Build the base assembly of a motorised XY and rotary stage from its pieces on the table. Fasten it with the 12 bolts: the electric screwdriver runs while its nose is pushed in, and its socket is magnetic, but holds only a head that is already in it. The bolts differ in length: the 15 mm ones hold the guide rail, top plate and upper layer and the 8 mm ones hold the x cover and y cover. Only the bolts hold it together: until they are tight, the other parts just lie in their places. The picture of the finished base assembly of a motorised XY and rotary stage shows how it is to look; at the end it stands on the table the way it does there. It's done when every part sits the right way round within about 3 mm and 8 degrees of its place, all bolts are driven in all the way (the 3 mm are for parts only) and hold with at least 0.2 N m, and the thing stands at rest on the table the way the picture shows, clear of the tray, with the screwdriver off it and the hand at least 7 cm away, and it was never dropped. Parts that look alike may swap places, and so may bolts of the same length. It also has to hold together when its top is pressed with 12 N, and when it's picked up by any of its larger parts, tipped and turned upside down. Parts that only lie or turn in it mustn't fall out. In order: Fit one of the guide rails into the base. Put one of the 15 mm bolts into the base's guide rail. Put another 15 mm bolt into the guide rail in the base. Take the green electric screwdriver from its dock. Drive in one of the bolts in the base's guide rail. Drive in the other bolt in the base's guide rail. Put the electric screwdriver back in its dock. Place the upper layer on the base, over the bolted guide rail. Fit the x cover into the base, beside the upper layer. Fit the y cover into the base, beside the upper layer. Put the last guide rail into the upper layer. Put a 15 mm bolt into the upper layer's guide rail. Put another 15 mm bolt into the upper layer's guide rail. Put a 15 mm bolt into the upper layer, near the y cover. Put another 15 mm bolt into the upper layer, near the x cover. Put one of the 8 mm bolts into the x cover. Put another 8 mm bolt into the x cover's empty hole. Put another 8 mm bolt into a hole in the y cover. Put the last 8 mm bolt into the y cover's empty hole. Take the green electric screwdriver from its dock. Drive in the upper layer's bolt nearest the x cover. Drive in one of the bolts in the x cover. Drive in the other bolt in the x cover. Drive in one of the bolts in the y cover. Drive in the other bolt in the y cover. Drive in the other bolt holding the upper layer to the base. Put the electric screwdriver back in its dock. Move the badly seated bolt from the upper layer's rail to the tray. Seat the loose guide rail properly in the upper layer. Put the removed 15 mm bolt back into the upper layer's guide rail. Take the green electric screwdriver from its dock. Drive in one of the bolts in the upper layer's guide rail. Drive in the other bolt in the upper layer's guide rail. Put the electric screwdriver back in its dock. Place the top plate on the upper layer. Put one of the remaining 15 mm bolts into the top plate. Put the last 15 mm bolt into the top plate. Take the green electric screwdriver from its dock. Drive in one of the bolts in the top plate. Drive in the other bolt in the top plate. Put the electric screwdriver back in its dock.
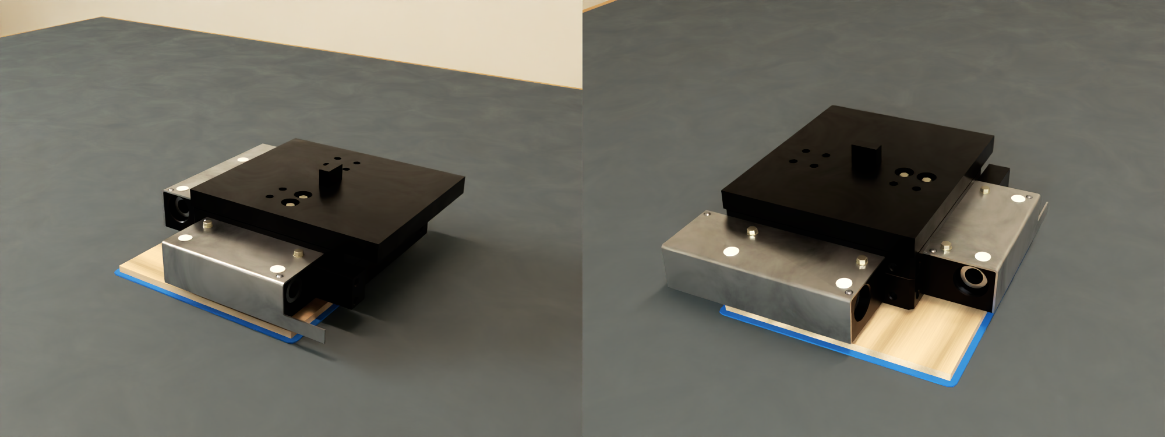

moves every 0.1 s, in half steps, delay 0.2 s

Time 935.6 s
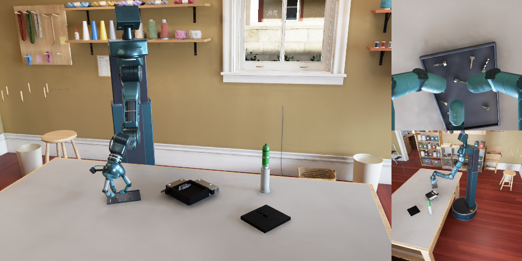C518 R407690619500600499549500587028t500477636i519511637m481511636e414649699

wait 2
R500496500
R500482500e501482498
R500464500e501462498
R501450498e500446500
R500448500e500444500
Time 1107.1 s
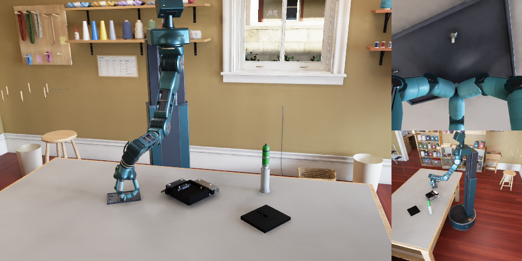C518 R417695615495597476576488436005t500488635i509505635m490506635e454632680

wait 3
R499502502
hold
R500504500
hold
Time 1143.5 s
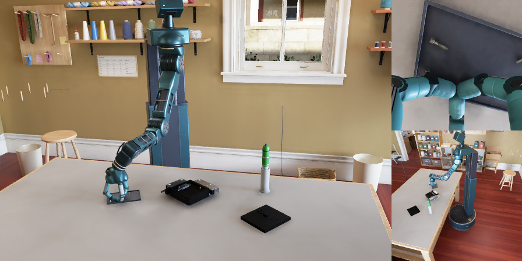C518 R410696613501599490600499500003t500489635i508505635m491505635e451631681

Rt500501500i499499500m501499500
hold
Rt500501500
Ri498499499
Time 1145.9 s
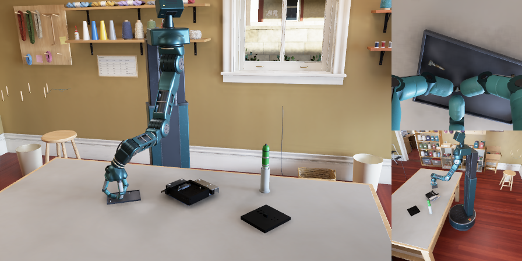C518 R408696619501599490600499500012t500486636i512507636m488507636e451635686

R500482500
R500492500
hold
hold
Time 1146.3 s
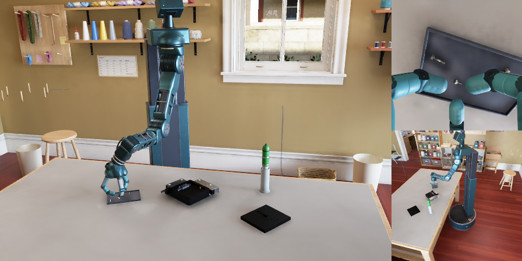C518 R409692619501599490600499500026t500478636i519511636m481511636e452635686

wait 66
R500498500
R500488500t500501500m501500500
R500476500t500503500i498499500m502499500
R502464501t500502499i498499499m502499499
R502456501t500505497i493496496m506496496
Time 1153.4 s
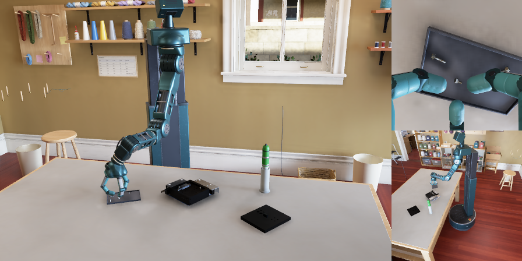C518 R408691619501599490600499500028t500478636i519511636m481511636e452635686

R500460500t500508495i489493492m512493492
R500470500t500511493i485491489m515491489
R499484502t500509496i490494494m511494493
Rt500494505i508505507m492505507
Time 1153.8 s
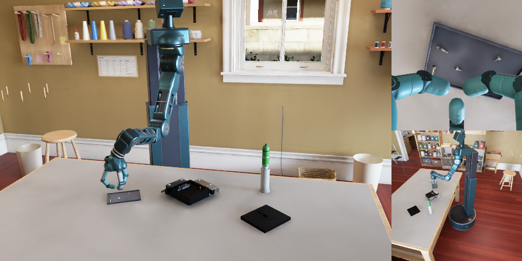C518 R409683619501599489600499500014t500484633i513507632m487507633e451634686

hold
hold
hold
B499500502
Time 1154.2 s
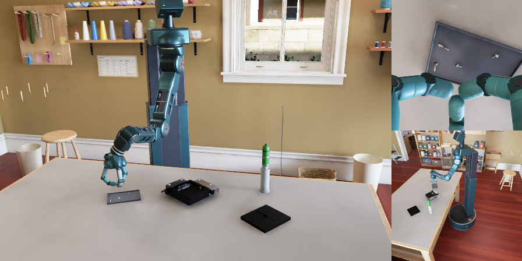C518 R409681619501599489600499500013t500484635i512507634m488507634e451634685

R508500496500498500500i500500501 B493500510
R522500491500494500500 B484500525
R543498485498490499500 B473499542
R561496486498488499500 B464498557
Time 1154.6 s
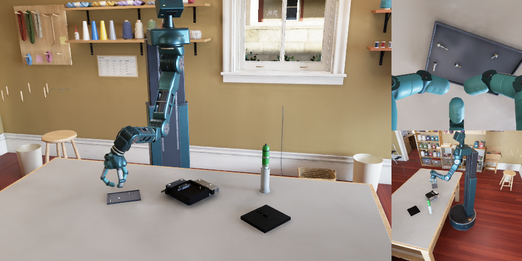C518 R410682619502599490600499501020t500481636i516509636m484509636e452634686

R565496488498486499500 B457497567
R557498491500488500500 B452497573
R542500497500492500500 B450497575
R524500498500494500500 B451497575
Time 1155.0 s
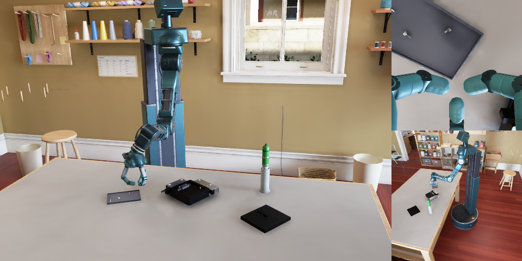C518 R435681624504599490597498524020t500481636i516509637m484509636e460635698

B455497570
R492500497501502498500 B460497562
R475502495501506498500 B467498550
R457502491500508500500 B477499534
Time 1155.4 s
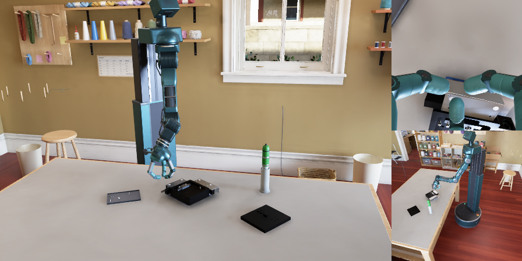C518 R460681640506599491588499548020t500481636i516509637m484509636e465635718

R440502487500512500500 B487499517
R432502485500514500500 B491499505
R439502489500514500500 B482500499
R455500496500510500500 B466500498
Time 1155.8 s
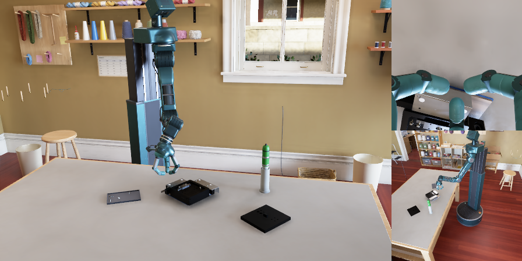C518 R461681648507599492585498552020t500481636i516509637m484509636e462635726

R470496504 B453500499
B448499500
R496496507 B450500500
B461500499
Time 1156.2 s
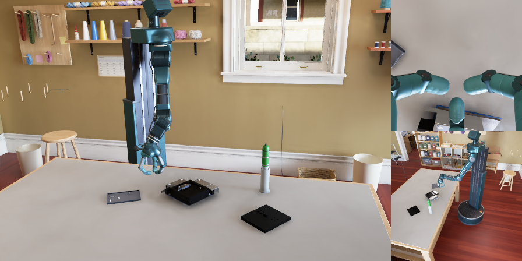C518 R443682655507599492589498546020t500481636i516509637m484509636e450634734

R503504494 B478500499
R502504493 B496500496
R493504493501504501500 B511499485
R475504494501508501500 B522499469
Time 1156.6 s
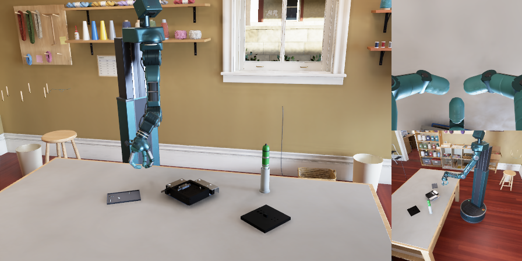C518 R431681668507599491589498546020t500481636i516509637m484509636e439634746

R453502496500510500500 B531498455
R443502502500512500500 B539498443
R445502505500512500500 B545497435
R455502508500510500500 B549497428
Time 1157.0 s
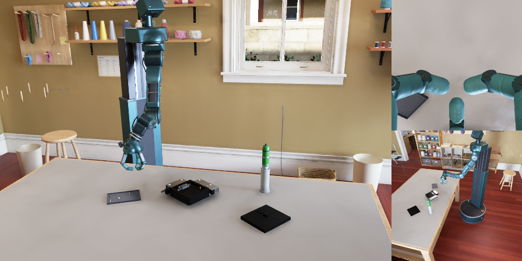C518 R419681662505599490594498534020t500481636i516509637m484509636e437634739

R465500507502508501500 B550497425
R480500506 B548497428
R492500502500502500500 B544497433
R505500498498498499500 B538498442
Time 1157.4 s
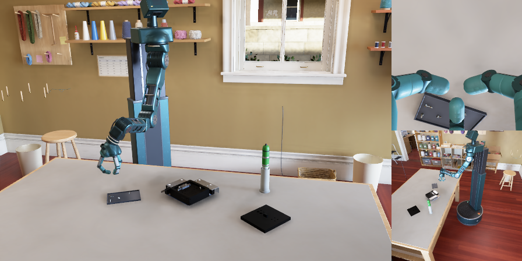C518 R394681653503599489600498508020t500481636i516509637m484509636e432634722

R522498490500494500500 B530498455
R538498481500490500500 B520499471
R549498475499488502500 B509499486
R556498473499486502500
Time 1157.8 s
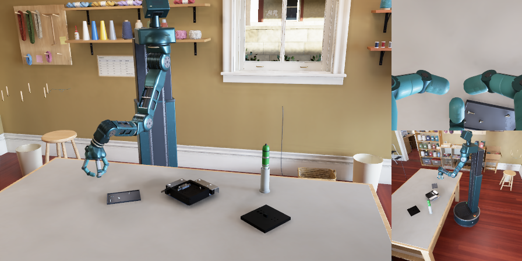C518 R379682647501599489600498492020t500481636i516509637m484509636e428634709

R549496479500488500500
R532498488
R515500492
R506502496500498500500
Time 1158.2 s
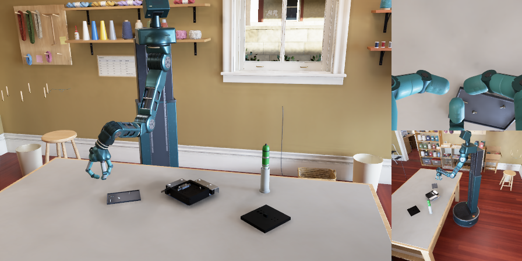C518 R387681641501599490600499498020t500481636i516509637m484509636e432634706

hold
R502500501
hold
R502500501
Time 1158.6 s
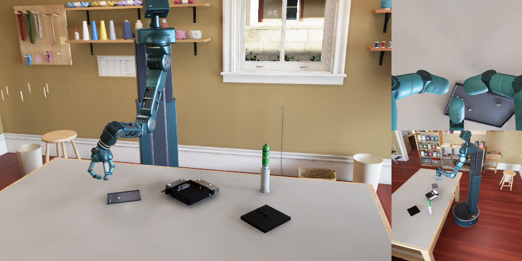C518 R389681640501599490600499500020t500481636i516509637m484509636e432634706

hold
B500500500
hold
hold
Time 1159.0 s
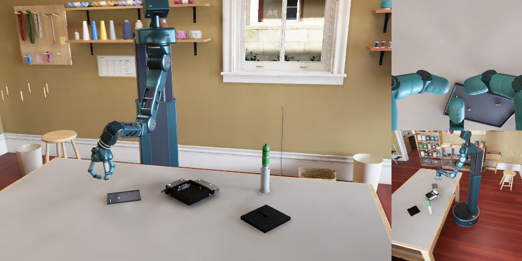C518 R389681640501599489600499500020t500481636i516509637m484509636e432634706

hold
hold
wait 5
R501500496500496500500
R508502490499486497500
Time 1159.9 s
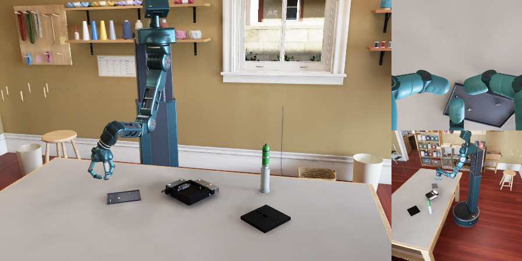C518 R389681640501599489600499500020t500481636i516509637m484509636e432634706

R517506480499474496500
R529508470498458493500
R537510460496448492500
R541512453495440490500
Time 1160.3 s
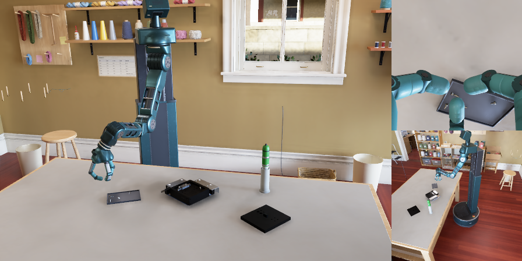C518 R392682637505599490599496512020t500481636i516509637m484509636e432634706

R541512453495438490500
R542512451495438490500
R541514453497440491500
R538516456497444491500
